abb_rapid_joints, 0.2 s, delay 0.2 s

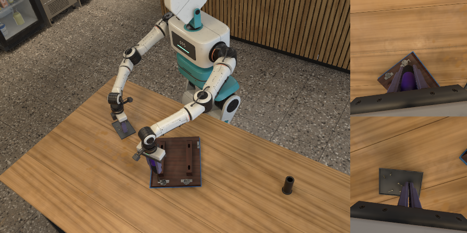R joints 72 3 -83 44 -107 81 -130, 582 -56 17, 0 0 -100, 14 99 0, 4. L joints 87 30 -87 37 -92 89 -151, 625 366 136, -1 0 -100, 38 -93 0, 31. Torso joints 355. Base. Camera 974 1223 1479, -34 -59 -74, -80 59 -10
T_ROB_R: MoveAbsJ [72.1,2.6,-83.1,43.6,-106.9,81.1,-130.5], vmax, fine, tool0;
T_ROB_R: g_MoveTo 4.2;
T_ROB_L: MoveAbsJ [86.6,30.3,-87.4,36.5,-92.1,88.6,-151.5], vmax, fine, tool0;
T_ROB_L: g_MoveTo 31.2;
Set_torso [355.2];
Set_base [0.0,0.0,0.0];

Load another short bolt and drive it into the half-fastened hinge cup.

T_ROB_R: MoveAbsJ [71.8,3.5,-83.3,45.6,-107.0,81.2,-129.4], vmax, fine, tool0;
T_ROB_R: g_MoveTo 7.1;
T_ROB_L: MoveAbsJ [86.1,30.3,-87.4,36.6,-92.1,88.0,-151.5], vmax, fine, tool0;
T_ROB_L: g_MoveTo 23.6;
